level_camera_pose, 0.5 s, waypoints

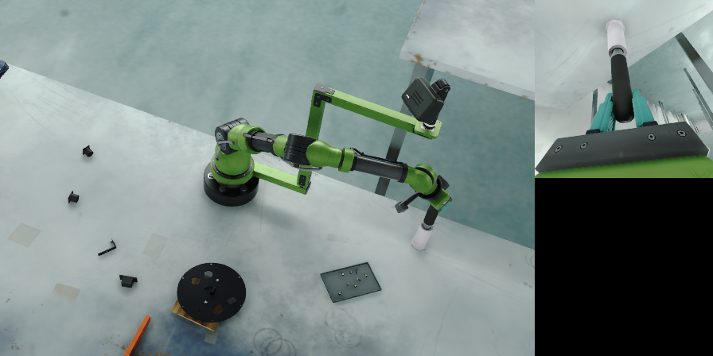R 599 1432 1206, 48 81 34, -58 0 81, 31. Camera 2383, 6 75 66, 100 -9 0
R650858552548581534442500581031

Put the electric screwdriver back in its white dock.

R650860552547581534443499582000
